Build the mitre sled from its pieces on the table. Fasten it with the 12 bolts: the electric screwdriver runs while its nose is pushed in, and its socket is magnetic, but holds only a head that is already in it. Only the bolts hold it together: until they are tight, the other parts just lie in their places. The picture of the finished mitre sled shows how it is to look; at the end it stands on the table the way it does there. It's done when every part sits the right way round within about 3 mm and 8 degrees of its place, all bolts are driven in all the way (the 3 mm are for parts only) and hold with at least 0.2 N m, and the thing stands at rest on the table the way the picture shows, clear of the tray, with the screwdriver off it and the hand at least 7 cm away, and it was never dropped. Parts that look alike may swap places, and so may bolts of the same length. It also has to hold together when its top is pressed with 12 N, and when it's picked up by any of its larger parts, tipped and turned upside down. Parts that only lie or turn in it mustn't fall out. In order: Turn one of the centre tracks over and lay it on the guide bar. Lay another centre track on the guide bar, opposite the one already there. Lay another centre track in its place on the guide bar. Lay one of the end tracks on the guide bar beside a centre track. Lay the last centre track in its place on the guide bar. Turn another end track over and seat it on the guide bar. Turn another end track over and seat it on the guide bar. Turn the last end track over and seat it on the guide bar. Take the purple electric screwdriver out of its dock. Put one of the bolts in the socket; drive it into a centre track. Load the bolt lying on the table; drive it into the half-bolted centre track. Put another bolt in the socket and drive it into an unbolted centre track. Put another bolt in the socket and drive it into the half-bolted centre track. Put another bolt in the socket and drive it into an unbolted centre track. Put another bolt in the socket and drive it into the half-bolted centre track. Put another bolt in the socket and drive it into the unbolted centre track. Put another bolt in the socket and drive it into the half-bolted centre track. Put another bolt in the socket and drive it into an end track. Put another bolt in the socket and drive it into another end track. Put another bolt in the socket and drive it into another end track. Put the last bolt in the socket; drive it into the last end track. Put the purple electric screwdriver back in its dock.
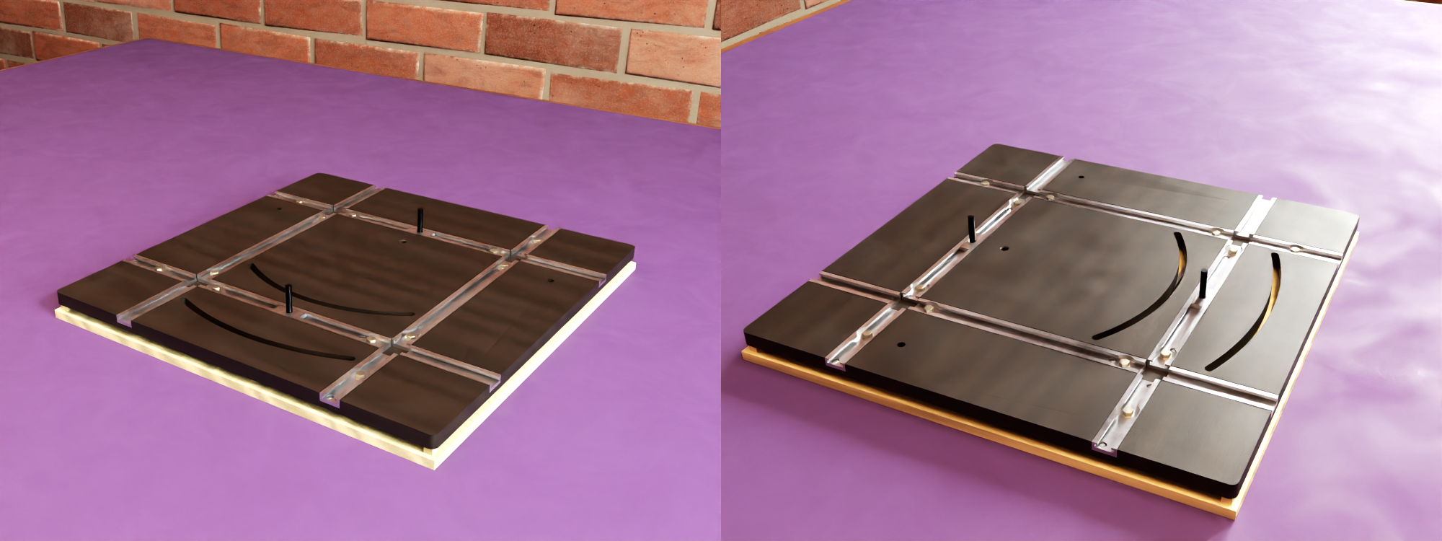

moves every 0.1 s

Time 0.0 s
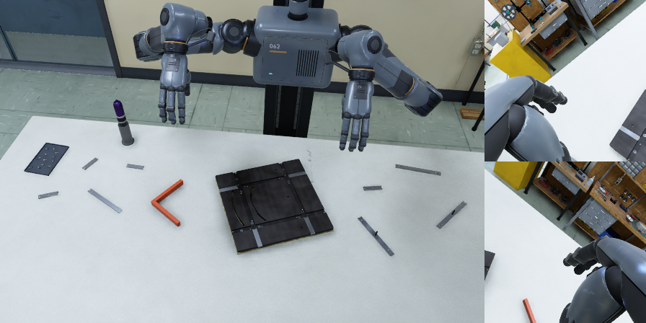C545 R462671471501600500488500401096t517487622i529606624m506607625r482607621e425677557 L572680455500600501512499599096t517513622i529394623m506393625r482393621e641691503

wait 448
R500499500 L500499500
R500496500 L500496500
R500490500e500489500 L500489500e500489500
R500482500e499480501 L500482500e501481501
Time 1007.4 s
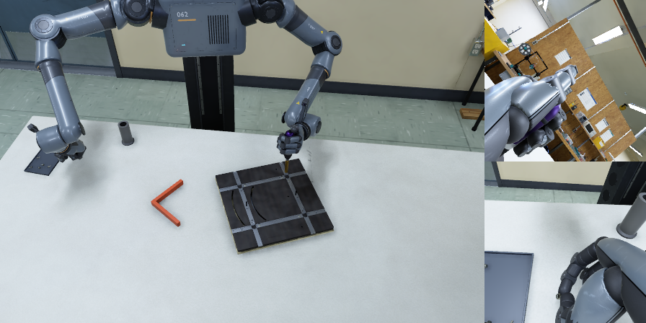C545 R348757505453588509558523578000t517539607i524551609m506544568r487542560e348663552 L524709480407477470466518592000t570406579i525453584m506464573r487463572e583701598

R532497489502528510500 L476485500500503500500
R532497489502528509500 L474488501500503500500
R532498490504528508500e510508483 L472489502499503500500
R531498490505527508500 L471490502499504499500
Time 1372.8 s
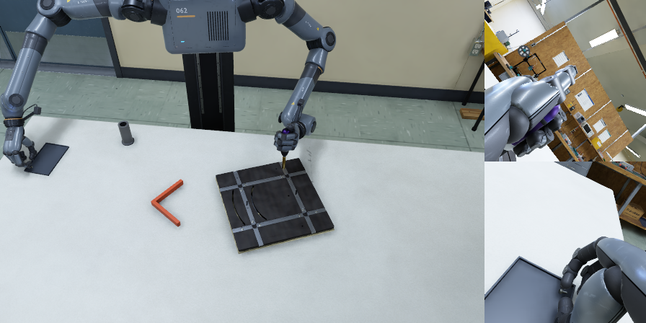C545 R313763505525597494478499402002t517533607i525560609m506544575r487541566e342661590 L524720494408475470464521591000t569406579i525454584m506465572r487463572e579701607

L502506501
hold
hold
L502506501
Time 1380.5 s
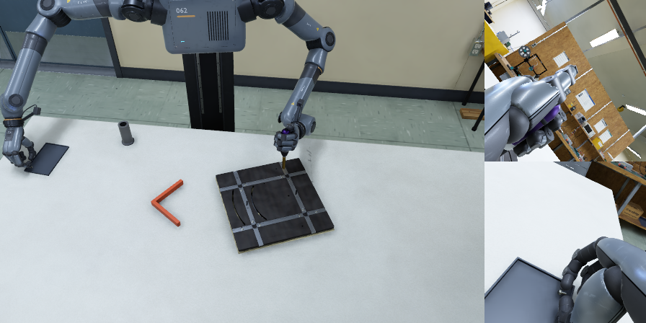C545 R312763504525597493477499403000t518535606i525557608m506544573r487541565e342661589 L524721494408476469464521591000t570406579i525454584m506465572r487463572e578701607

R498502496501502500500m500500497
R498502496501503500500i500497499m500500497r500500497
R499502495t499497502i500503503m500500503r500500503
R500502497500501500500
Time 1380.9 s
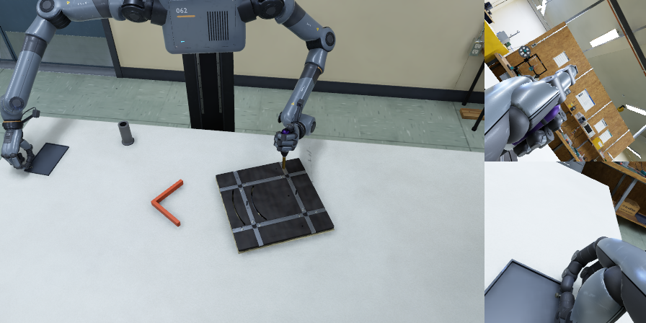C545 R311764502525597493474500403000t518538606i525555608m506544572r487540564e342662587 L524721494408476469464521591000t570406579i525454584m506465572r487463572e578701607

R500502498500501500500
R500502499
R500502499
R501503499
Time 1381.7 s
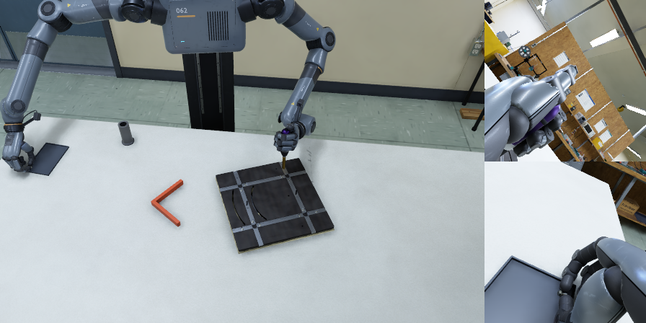C545 R311766502525597493473500404000t518536607i525557609m506544575r487541567e342665587 L524721494408476469464521591000t570406579i525454584m506465572r487463572e578701607

R501499500
R500499500i500501500
hold
hold
R501500500
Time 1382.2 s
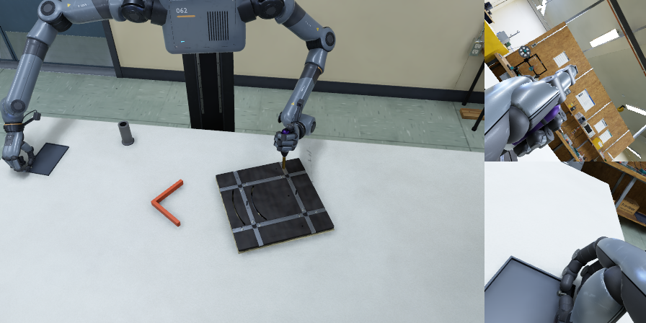C545 R311766502525597493473500404000t518536607i525557609m506544575r487541567e342665587 L524721494408476469464521591000t570406579i525454584m506465572r487463572e578701607

hold
Rt500502500i500498500
Rt500505500i500495500
hold
Ri500495500
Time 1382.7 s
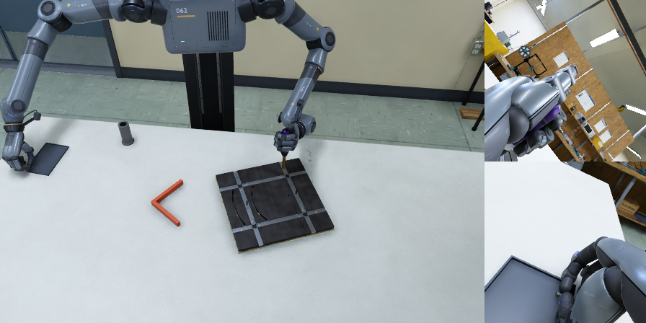C545 R311766502525597493473500404000t518539608i525554609m506544575r487541567e342664587 L524721494408476469464521591000t570406579i525454584m506465572r487463572e578701607

Rt500499500i500499500
R500500500t500501499i500497498m500500499r500500499
Rt501504497i500496496m500500497r500500497
Rt501506497i500495496
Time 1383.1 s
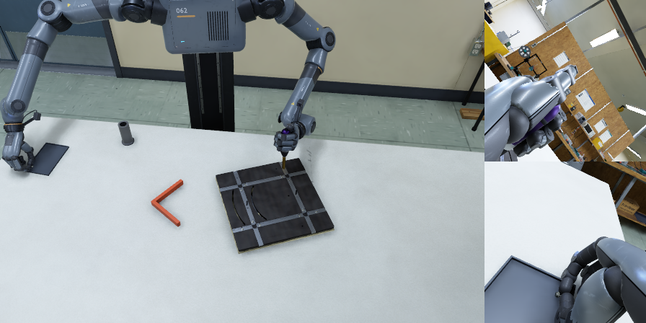C545 R311766502525597493473500404000t518540607i524552608m506544573r487541565e342665587 L524721494408476469464521591000t570406579i525454584m506465572r487463572e578701607

Rm500500497r500500497
Rt500504498m500500497r500500497
Rm500500497r500500497
Ri500496498m500500497r500500497
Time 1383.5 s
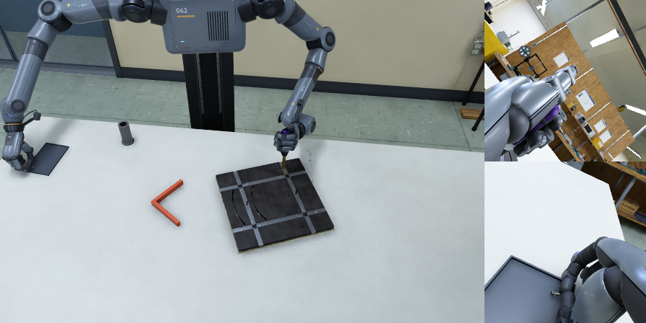C545 R311766502525597493473500404000t517541606i524551607m506544569r487541561e342665587 L524721494408476469464521591000t570406579i525454584m506465572r487463572e578701607

Rm500500497r500500497
Rm500500497
Rt501502499i500498499m500500499r500500499
Rt500497500i500503500m500499504r500500504
Rt500493501i501508501m500499507r500499506
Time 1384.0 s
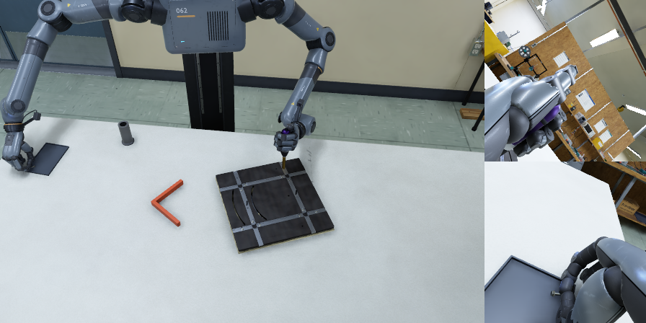C545 R311766502525597493473500404000t517540606i524552608m506544568r487541560e342665587 L524721494408476469464521591000t570406579i525454584m506465572r487463572e578701607

Rt500493501m500500507
Rt500494501r500500505
Rt499495501i500502501
Rm500500501
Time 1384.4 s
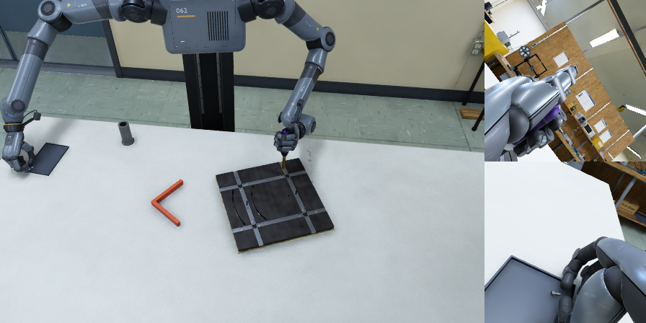C545 R311766502525597493473500404001t518534607i525559608m506544574r487540566e342665587 L524721494408476469464521591000t570406579i525454584m506465572r487463572e578701607

hold
R500499500t500498501
R500498500
R501496501t500499501
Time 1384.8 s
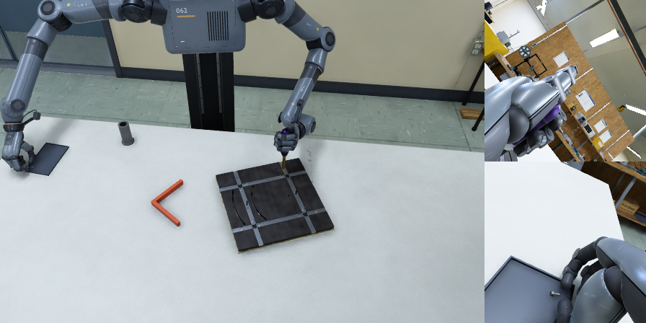C545 R311766502525597493473500404004t517531608i525559609m506544575r487540567e342664587 L524721494408476469464521591000t570406579i525454584m506465572r487463572e578701607

R502494502t500501500
R502493503t500502500
R503493505
R503495505
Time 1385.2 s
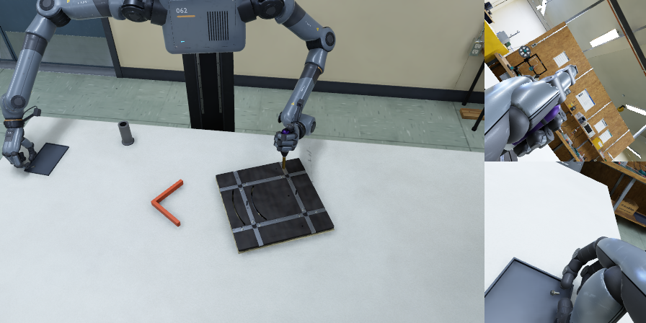C545 R312763504525597493473500404002t517533608i525559609m506544575r487540567e342661589 L524721494408476469464521591000t570406579i525454584m506465572r487463572e578701607

R502497503
R501498501
hold
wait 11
R501499500
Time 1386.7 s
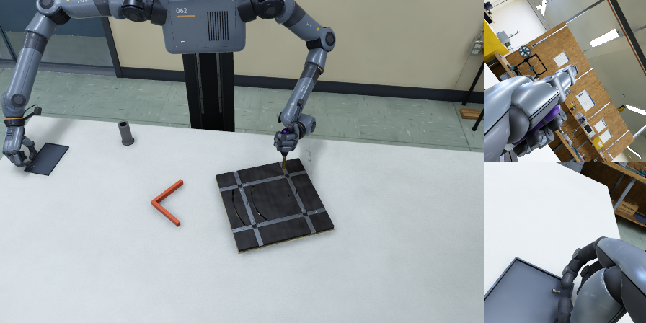C545 R312763505525597493474500404002t517533608i525559609m506544575r487540567e342659589 L524721494408476469464521591000t570406579i525454584m506465572r487463572e578701607

hold
hold
hold
hold
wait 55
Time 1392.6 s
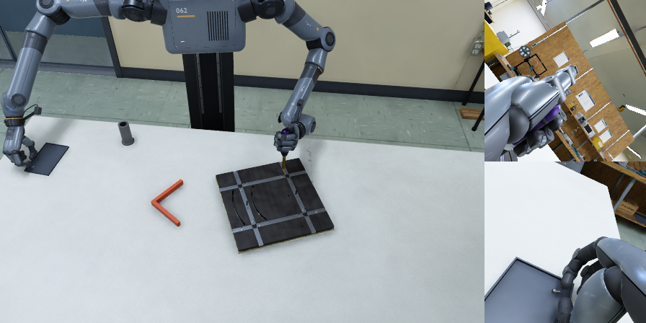C545 R312762505525597493474500404002t517533608i525559609m506544575r487540567e342659589 L524721494408476469464521591000t570406579i525454584m506465572r487463572e578701607

R501501498500499500500
R501501497500498500500
R501502497500496501500
R501502496500495501500
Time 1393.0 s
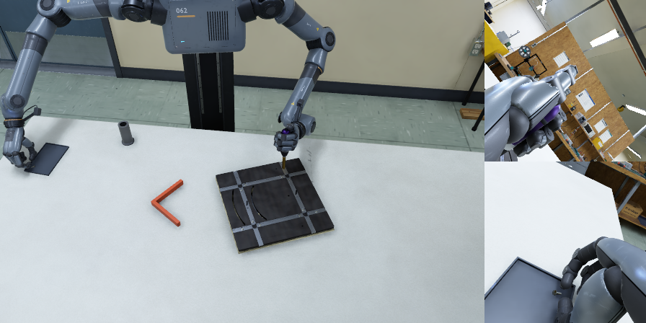C545 R312763504525597494478500402002t517533608i525559609m506544575r487540567e342661589 L524721494408476469464521591000t570406579i525454584m506465572r487463572e578701607

R502502495500495500500
R502502495500496500500
R501503497500497500500
R501503498500497500500
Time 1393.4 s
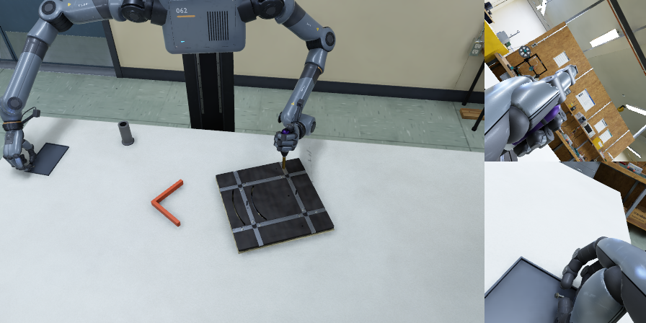C545 R313765503525597496484500401002t517533608i525559609m506544575r487540567e342666588 L524721494408476469464521591000t570406579i525454584m506465572r487463572e578701607

R501504499
R501505499
R500505500
R500504500
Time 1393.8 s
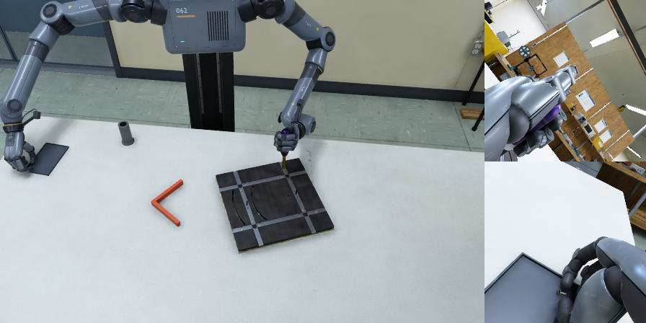C545 R313767502525597496485500401002t517533608i525559609m506544575r487540567e343668588 L524721494408476469464521591000t570406579i525454584m506465572r487463572e578701607

R501503500
R501499500
L502506500
hold
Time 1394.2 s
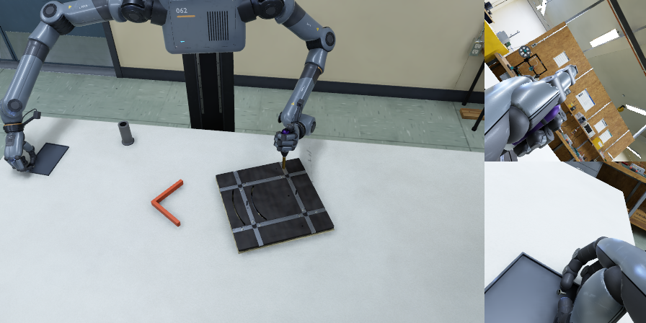C545 R313766503525597496485500401002t517533608i525559609m506544575r487540567e343668588 L524721494408476469464520591000t570406579i525454584m506465572r487463572e578701607

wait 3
Rt500504500i500495500
hold
Rt500504500i500495500
Rt500504500i500495500
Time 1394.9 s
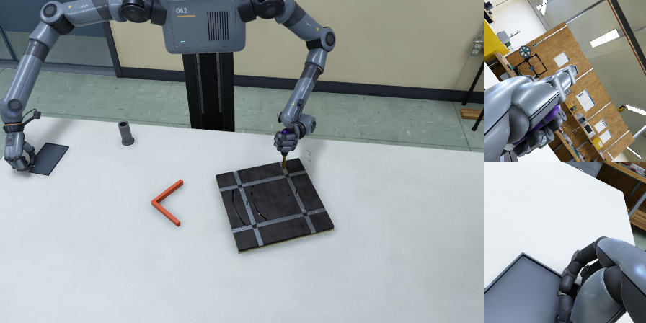C545 R313766503525597496485500401000t517536608i525555609m506544575r487540567e343668588 L524721494408476469464520591000t570406579i525454584m506465572r487463572e578701607

Rt500504500i500496500
Rt500504500
Rt500500499i500499499
Rt501502498i500497498m500500499r500500499
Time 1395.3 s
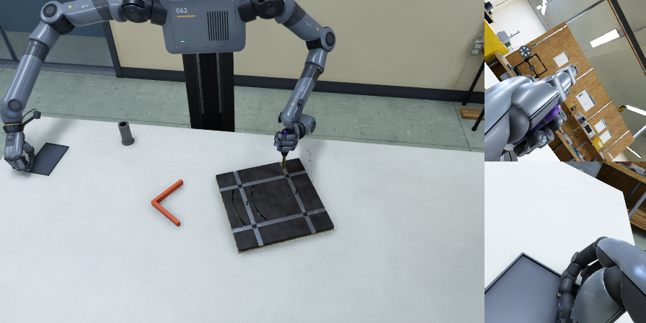C545 R313766503525597496485499401000t517539608i524552610m506544575r487540567e343668588 L524721494408476469464520591000t570406579i525454584m506465572r487463572e578701607

Rt501504497i500494496m500500497r500500497
Rt501506497
Rm500500497r500500497
Rm500500497r500500497
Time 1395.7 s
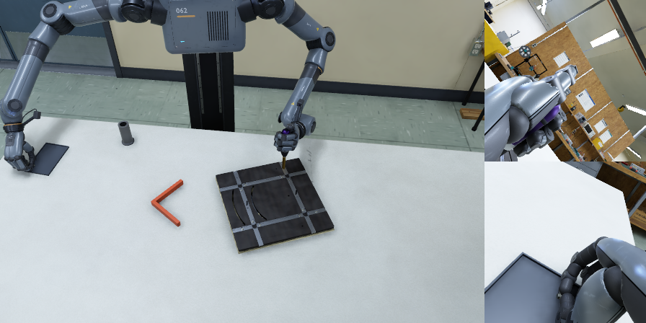C545 R313766503525597496485500401000t517539607i524551609m506544572r487540564e343668588 L524721494408476469464520591000t570406579i525454584m506465572r487463572e578701607

Rm500500497r500500497
Rt502502499i500496498m500500497r500500497
Rm500500497r500500497
Rr500501498
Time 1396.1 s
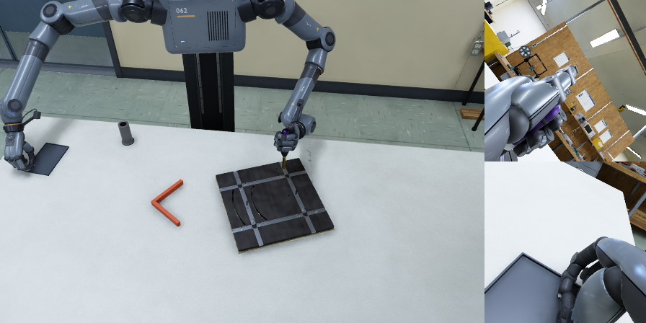C545 R313766503525597496485500401000t517540607i524551609m506544568r487540560e343668588 L524721494408476469464520591000t570406579i525454584m506465572r487463572e578701607

Rt501503499
Rr500501500
hold
Rm500500501r500500501
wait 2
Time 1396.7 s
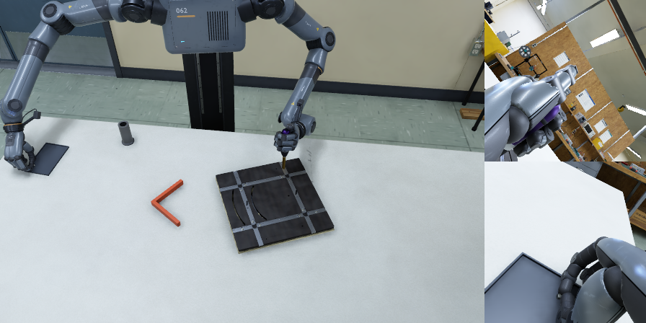C545 R313766503525597496485500401000t517540607i524551609m506544568r487541560e343668588 L524721494408476469464520591000t570406579i525454584m506465572r487463572e578701607

hold
hold
hold
hold
hold
hold
Ri500496497
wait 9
R501498499
R501495499 L502505501
R502491499 L502504501
R507489498 L502502501
